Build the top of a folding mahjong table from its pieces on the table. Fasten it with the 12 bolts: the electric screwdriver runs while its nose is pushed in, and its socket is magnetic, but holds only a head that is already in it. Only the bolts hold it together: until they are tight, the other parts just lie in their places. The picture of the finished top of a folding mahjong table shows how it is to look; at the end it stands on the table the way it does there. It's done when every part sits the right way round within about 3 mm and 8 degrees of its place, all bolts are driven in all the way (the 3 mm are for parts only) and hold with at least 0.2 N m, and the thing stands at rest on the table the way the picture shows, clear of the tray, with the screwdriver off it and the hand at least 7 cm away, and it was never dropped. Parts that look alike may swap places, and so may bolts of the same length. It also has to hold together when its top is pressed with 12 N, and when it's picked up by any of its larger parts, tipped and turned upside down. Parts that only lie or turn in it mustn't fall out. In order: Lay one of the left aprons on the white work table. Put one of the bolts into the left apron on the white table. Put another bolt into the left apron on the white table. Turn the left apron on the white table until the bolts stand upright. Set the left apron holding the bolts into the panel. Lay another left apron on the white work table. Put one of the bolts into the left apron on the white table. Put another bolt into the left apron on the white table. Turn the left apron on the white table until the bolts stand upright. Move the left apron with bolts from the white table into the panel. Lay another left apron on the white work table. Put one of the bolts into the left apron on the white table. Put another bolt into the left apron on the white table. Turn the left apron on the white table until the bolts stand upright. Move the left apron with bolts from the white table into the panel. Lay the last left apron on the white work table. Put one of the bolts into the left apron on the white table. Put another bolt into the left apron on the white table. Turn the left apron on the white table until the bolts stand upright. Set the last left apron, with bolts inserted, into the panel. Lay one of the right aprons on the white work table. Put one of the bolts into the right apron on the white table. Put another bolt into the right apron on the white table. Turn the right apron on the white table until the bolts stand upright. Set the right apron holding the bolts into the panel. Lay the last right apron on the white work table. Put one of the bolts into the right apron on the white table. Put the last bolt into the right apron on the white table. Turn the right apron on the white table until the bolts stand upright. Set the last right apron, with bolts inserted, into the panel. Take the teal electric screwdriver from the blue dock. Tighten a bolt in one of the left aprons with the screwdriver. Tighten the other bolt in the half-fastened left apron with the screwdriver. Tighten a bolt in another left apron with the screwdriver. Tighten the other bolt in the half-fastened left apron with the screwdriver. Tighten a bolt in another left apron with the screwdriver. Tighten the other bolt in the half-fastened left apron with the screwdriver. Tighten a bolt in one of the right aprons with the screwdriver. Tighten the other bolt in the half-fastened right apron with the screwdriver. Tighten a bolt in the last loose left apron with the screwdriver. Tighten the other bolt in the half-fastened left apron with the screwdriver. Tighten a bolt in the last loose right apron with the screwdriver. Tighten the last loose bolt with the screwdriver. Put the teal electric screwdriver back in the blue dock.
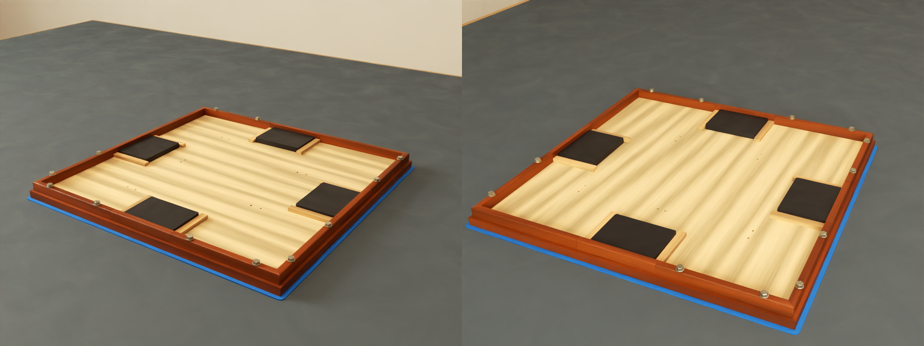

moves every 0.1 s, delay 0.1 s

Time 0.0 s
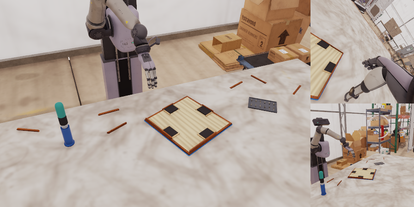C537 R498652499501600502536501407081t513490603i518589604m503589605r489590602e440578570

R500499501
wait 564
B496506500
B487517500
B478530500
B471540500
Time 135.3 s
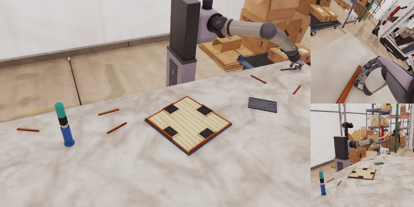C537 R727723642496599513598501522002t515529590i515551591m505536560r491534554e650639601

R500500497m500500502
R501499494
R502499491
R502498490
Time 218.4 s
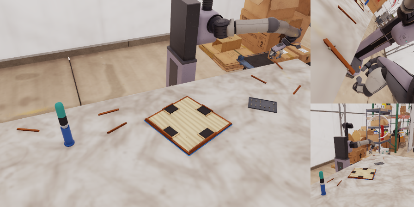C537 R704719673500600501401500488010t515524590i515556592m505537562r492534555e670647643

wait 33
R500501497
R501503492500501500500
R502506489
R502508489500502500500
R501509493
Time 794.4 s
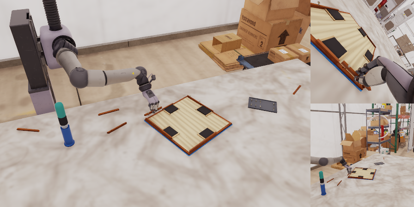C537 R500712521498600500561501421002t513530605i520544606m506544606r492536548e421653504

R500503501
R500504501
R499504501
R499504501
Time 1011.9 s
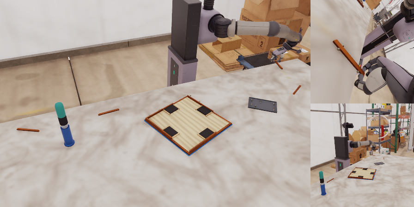C537 R706725670499600501400499494000t515531588i516549589m505536557r491534551e671652640

Rt501506498i501493498r500501498
Rt500507497i501492497m500500498r500501498
Rm500501498r500501498
Rt501508497r500501498
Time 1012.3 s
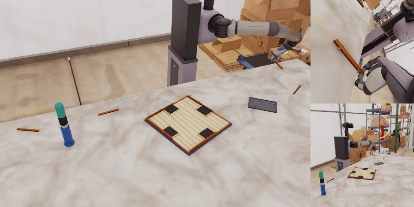C537 R706725670499600501400499494000t515531589i515549591m505536555r491535549e671652640

hold
Rm500501499r500501499
Ri502492496
R499498500500501499500
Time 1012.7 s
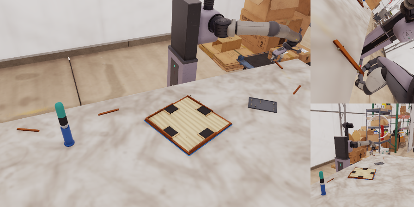C537 R706725670499600501400499494000t515532589i515549591m505538553r491536547e671652640

R500496500500501498500
R500495500500501494500i501491495
R500495500500502488500
R499496500500502483500
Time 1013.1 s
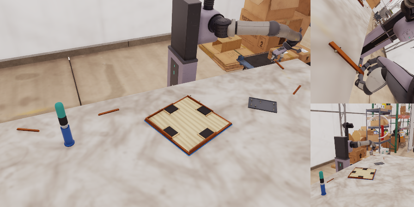C537 R706724670502600501400502495000t515532589i517549591m505538553r491536547e671651639

R498496500500502480500
R498496501500502479500
R498496501500502479500
R499497501500502479500
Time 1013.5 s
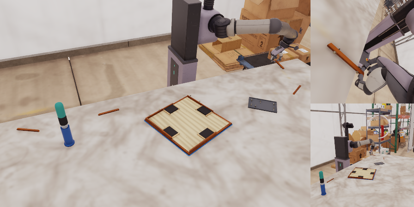C537 R707724670523597500403523497000t515532589i517548591m505538553r491536547e669643631

R499498501500502479500
R499498501500502478500e490489481
R499498500500502478500
R499498500500502479500
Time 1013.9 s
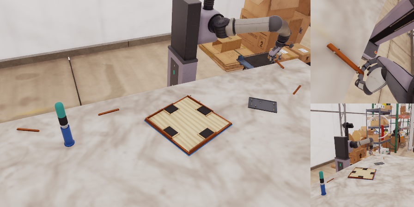C537 R708723670547588499412547500000t515532589i517548591m505538553r491536547e665638624

R499498500500503479500
R499498501500502479500
R498498501499502478500t502508497
R498499501499502479500
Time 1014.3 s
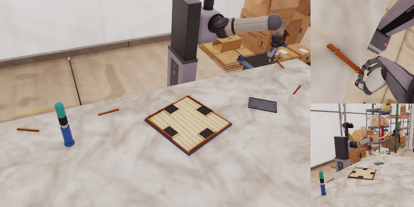C537 R709722669570571497429571502000t515532589i517548591m505538553r491536547e662633620

R498499501498502479500
R499499501498502479500
R499499501498502478500e502502504
R499499501499502478500t502508496
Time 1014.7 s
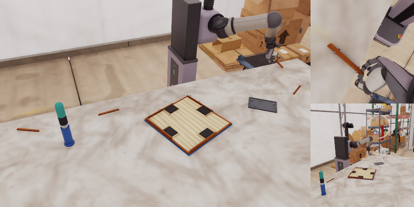C537 R709721669586551494449586502000t515531590i517548591m505538553r491536547e662631622

R499499501499502478500
R500499501498502478500
R500499501498502479500
R500499501499502480500
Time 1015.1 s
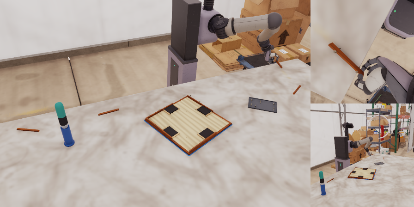C537 R709720669595530491470595502000t515531590i517548591m505538553r491536547e664634623

R500499501499502483500
R499499501499501487500
R499499501499501491500
R499500501500501494500
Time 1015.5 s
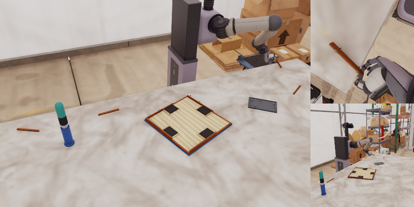C537 R710720669599508489492600501000t516531590i517548591m505538553r491536547e667638627

hold
R500500500500500499500
hold
hold
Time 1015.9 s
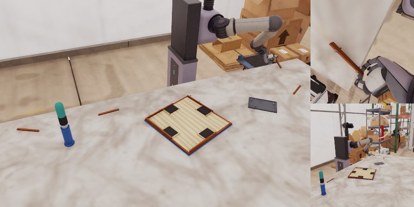C537 R710720669599504488496600501000t516531590i517548591m505538553r491536547e667639628

R499499501
Re500502498
hold
hold
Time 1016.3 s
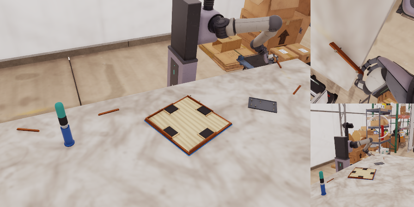C537 R710720669599504488496600501000t516531590i517548591m505538553r491536547e667639627

hold
hold
hold
Rt502508496
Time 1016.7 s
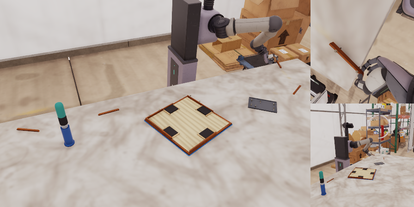C537 R710720669599504488496600501000t516531590i517548591m505538553r491536547e667639627

hold
hold
hold
hold
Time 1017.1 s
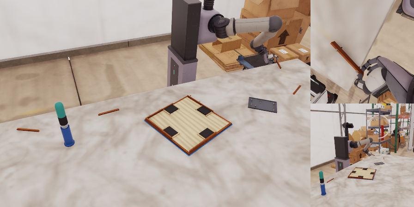C537 R710720669599504488496600501000t516531590i517548591m505538553r491536547e667639627

hold
R499498501501500499500
R500498501503500497500
R500497501505500496500
R500499501505500496500
